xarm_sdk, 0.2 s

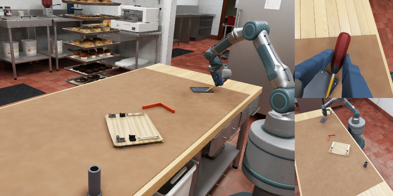R 509 -380 57, -25 -41 -88, -91 40 7, 30. Base. Camera -102 1409 609, 53 -77 -36, -81 -59 7
arm.set_servo_cartesian([509.2, -379.6, 56.6, 175.6, -28.5, -111.6])
arm.set_gripper_position(287)
base.move(0.0, 0.0, 0.0)

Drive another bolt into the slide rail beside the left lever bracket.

arm.set_servo_cartesian([504.7, -369.2, 58.1, 175.5, -28.4, -117.1])
arm.set_gripper_position(3)
